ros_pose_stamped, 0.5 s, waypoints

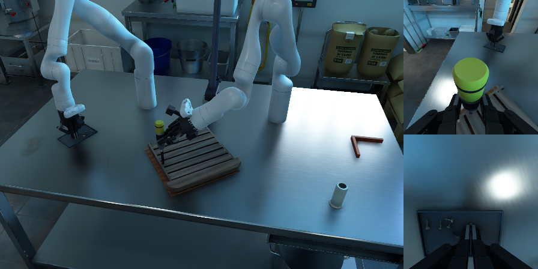R 393 -558 28, 0 -1 -100, 88 -47 0, 2. L 514 -99 168, 8 -81 -58, -100 -10 0, 31. Camera 1415 218 914, -78 -15 -61, -19 98 0
right_pose: {position: {x: 0.3927, y: -0.5579, z: 0.0282}, orientation: {x: 0.857, y: 0.515, z: -0.002, w: 0.002}}
right_gripper: {position: 0.0016}
left_pose: {position: {x: 0.5139, y: -0.0993, z: 0.1681}, orientation: {x: 0.658, y: -0.598, z: 0.339, w: 0.307}}
left_gripper: {position: 0.0314}

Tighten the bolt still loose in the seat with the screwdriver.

right_pose: {position: {x: 0.3927, y: -0.5578, z: 0.0273}, orientation: {x: 0.857, y: 0.515, z: -0.002, w: 0.002}}
right_gripper: {position: 0.0000}
left_pose: {position: {x: 0.5146, y: -0.1005, z: 0.1721}, orientation: {x: 0.658, y: -0.600, z: 0.338, w: 0.305}}
left_gripper: {position: 0.0004}
